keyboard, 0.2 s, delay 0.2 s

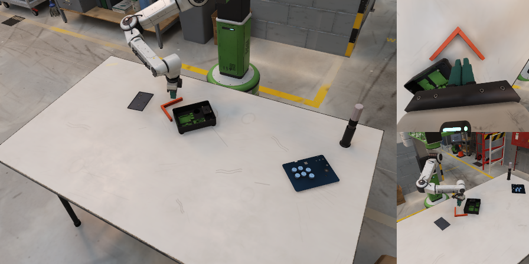R -227 1036 1253, -13 98 14, 9 -13 99, 6. Base. Camera 1897, -7 73 68, 100 9 0

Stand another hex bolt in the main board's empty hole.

> d22 f3 s38 k2 q2 l9 x3
